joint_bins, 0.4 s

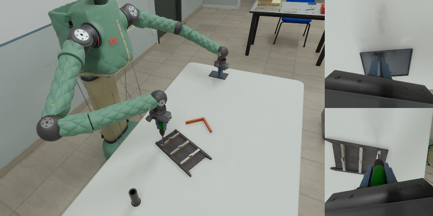R joints 49 63 -64 120 69 -89 -36, 623 -325 160, 0 0 -100, -100 0 0, 31. L joints 33 61 -47 92 65 -81 -88, 720 540 25, 0 0 -100, -93 36 0, 8. Torso joints 766. Camera 1070 -1028 1011, -40 65 -65, 88 46 -8

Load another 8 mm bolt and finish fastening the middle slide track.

128 128 128 128 128 128 128 0 127 127 127 126 127 130 128 21 128
